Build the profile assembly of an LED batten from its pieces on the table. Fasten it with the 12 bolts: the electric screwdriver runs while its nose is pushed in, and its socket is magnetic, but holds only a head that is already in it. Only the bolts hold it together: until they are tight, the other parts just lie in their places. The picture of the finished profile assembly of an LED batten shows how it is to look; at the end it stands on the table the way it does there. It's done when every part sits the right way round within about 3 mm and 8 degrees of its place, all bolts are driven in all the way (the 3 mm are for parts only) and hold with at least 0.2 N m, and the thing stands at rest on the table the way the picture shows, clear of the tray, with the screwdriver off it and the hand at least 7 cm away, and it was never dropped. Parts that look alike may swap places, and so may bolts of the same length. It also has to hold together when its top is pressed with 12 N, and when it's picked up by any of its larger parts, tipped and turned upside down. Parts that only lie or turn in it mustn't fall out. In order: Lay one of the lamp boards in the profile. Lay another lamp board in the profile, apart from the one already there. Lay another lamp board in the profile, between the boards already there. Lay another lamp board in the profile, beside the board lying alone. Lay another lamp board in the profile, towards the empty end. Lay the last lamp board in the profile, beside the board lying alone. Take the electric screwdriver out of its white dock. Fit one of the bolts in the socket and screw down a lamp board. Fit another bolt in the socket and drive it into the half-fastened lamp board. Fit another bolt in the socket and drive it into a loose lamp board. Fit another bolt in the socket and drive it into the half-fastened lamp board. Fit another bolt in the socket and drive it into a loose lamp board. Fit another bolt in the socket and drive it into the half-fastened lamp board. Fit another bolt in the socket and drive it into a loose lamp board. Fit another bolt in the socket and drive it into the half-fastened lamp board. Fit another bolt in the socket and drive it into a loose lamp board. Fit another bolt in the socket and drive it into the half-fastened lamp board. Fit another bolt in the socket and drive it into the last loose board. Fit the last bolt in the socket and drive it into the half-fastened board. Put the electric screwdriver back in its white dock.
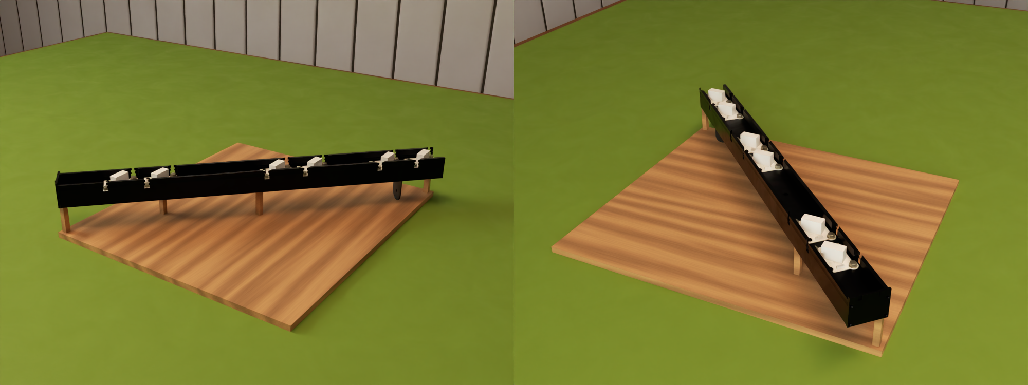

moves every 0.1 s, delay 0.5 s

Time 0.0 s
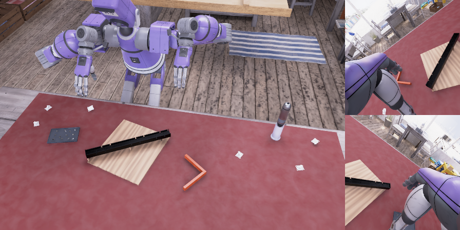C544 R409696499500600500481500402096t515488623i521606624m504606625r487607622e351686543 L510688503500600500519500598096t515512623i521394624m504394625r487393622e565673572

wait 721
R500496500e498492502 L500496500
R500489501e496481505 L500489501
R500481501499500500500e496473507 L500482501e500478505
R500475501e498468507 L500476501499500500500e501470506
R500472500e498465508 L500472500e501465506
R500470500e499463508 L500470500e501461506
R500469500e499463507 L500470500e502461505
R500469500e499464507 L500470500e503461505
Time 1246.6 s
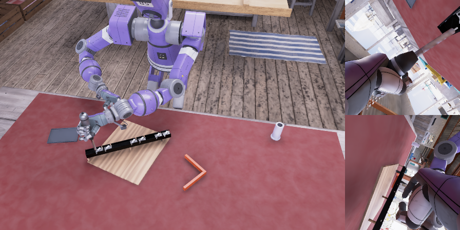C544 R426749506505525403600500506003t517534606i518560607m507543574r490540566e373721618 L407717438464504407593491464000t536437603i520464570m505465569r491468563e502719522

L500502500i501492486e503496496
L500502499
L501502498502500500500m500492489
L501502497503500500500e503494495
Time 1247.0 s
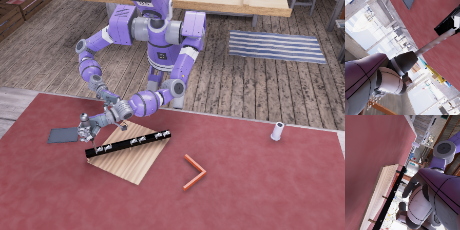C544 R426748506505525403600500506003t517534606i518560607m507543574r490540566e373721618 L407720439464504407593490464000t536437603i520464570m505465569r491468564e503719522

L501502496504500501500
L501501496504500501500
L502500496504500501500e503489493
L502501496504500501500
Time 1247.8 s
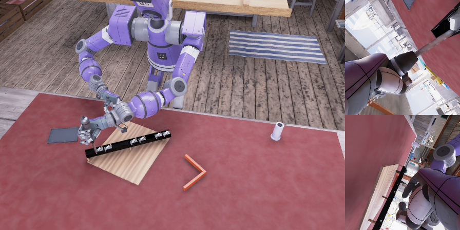C544 R426748506505525403600500506003t517534606i518560607m507543574r490540566e373721618 L407722437464508407593493464000t536437603i520464570m505465569r491468563e505715518

L500499500
hold
hold
Lm500492489r499488491
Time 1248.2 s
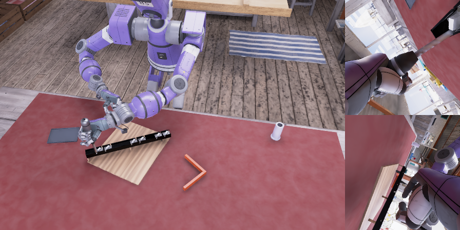C544 R426748506505525403600500506003t517534606i518560607m507543574r490540566e373721618 L408723436464510407593496464000t536437603i520464570m505465569r491468563e506711516

hold
hold
hold
hold
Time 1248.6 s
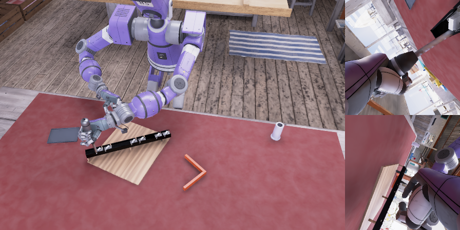C544 R426748506505525403600500505003t517534606i518560607m507543574r490540566e373721618 L408723436464511407593495464000t536437603i520464570m506465569r491468563e506710516

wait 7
Lm499492489
hold
hold
hold
Lm500492489
hold
hold
hold
hold
hold
hold
Lr500488491
hold
Lm501492489
hold
hold
Lr499489490
hold
hold
Lm500492489
Lr498488491
hold
hold
hold
hold
Lm499492489
hold
hold
hold
L499502500i502492487
L499506499r499489490
L499508499m500492488
L500507498
L500505499
Lm501492489
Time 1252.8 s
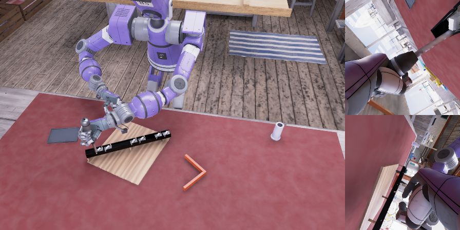C544 R426748506505525403600500506003t517534606i518560607m507543574r490540566e373721618 L408723436464510407593495464000t536437603i520464570m505465569r491468563e506711516

L500504500499500500500
Li501492487r500488490
hold
hold
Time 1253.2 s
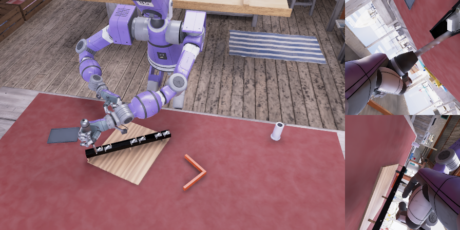C544 R426748507505525403600500506003t517534606i518560607m507543574r490540566e373721618 L408724435464511407593495463000t536437603i520464570m505465569r490468563e506708515

hold
hold
L501504501
hold
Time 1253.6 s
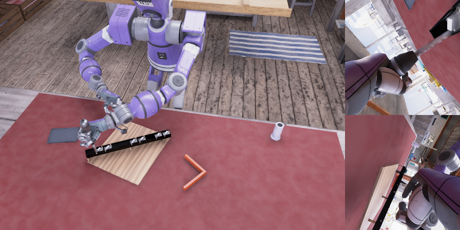C544 R426748507505525403600500505003t517534606i518560607m507543574r490540566e373721618 L407724435464512407593495463000t536437603i520464570m506465569r491468563e505707515

hold
hold
Le503491495
hold
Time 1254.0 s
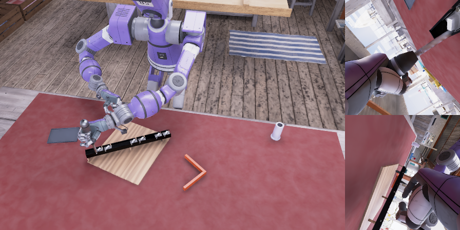C544 R426748507505525403600500506003t517534606i518560607m507543574r490540566e373721618 L407724435464512407593495463000t535437603i520464570m506465569r491468563e505707515

L501504500m500492489
L500505500r499489490
hold
hold
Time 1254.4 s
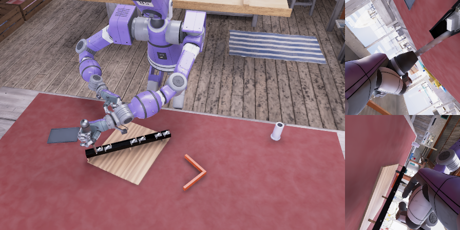C544 R426748507505525403600500506003t517534606i518560607m507543574r490540566e373721618 L408724435464512407593495463000t535437603i520464570m506465569r491468563e506707515

hold
Li502492487
hold
L501505500
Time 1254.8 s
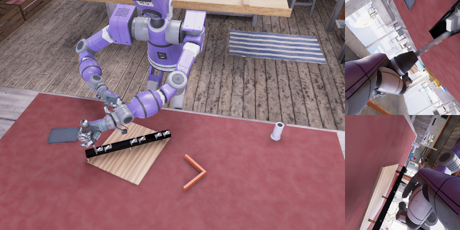C544 R426748507505525403600500506003t517534606i518560607m507543574r490540566e373721618 L408724435464512407593495463000t535437603i520464570m506465569r491468563e506704513

hold
L500504500
hold
hold
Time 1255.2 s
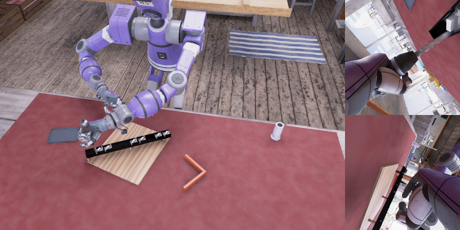C544 R426748507505525403600500506003t517534606i518560607m507543574r490540566e373721618 L407724435464512407593495463000t535437603i520464570m506465569r491468563e506704513

hold
hold
L500505501
Li501492487
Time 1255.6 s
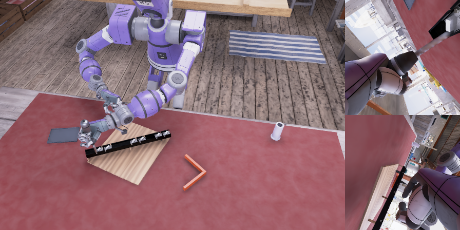C544 R426748507505525403600500506003t517534606i518560607m507543574r490540566e373721618 L408724435464512407593495463000t536437603i520464570m506465569r491468563e506704513

hold
Lr498488491
hold
hold
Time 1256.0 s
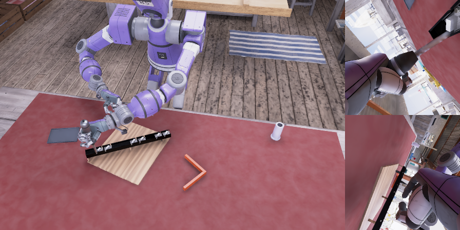C544 R426748507505525403600500506003t517534606i518560607m507543574r490540566e373721618 L408724435464512407593495463000t536437603i520464570m506465569r491468563e506704513

Lm500492489
hold
Lr499489491
hold
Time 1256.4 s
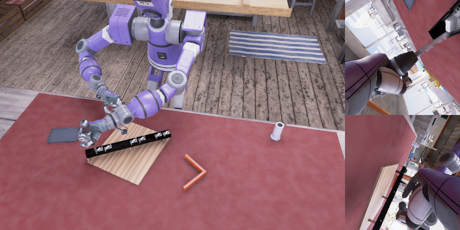C544 R426748507505525403600500506003t517534606i518560607m507543574r490540566e373721618 L407724435464512407593495463000t536437603i520464570m506465569r491468563e506704513

hold
Lr500489490
L500503500
L500499501
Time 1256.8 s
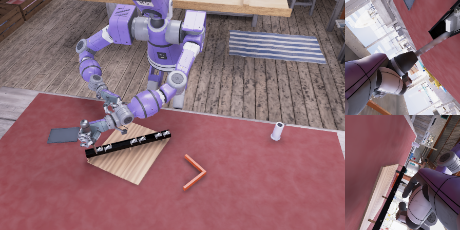C544 R426748507505525403600500506003t517534606i518560607m507543574r490540566e373721618 L407724435464512407593495463000t535437603i520464570m505465569r490468563e506704513

L498496503498500499500
L493498507495500495500
L488498509492500491500
L486499510491500489500i502492487
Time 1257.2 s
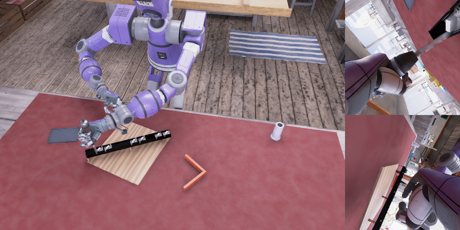C544 R426748507505525403600500506003t517534606i518560607m507543574r490540566e373721618 L407724435464512407593495463000t535437603i520464570m505465569r491468563e506704513

L486500510492499489500e486503508
L486500510492499489500r499488491
L486501510492500489500e487496505
L486502510492500489500e487494504
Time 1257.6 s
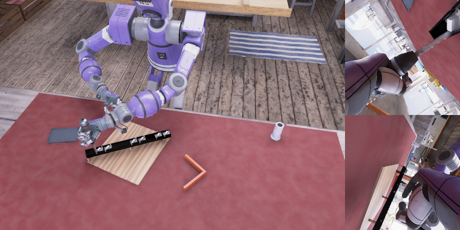C544 R426748506505525403600500506003t517534606i518560607m507543574r490540566e373721618 L406723437464510407592490463000t535437603i520464570m505465569r491468563e505709515

L487502509493499490500e488493503
L492499506496499494500
L498495502500500499500i501492487e500494498
L503487498504500505500e507491493
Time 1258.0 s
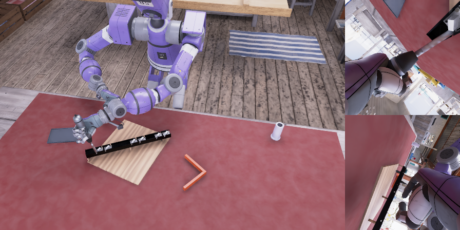C544 R426748506505525403600500505003t517534606i518560607m507543574r490540566e373721618 L401723441465503406589469466000t536437603i520464570m505465569r491468563e499710519

L507481495507500508500e512489489
L510480494509500510500e516489488
L512480492509500512500e518488487
L515477489510500513500e520485486
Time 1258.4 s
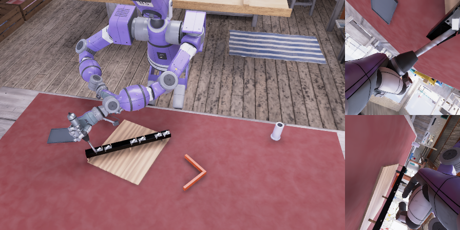C544 R426748507505525403600500505003t517534606i518560607m507543574r490540566e373721618 L395724444465498406584454470000t536437603i520464570m505465569r491468564e495708520

L517476488511500513500
L515477489510500512500e517485490
L511482491508500510500
L505490496505501505500
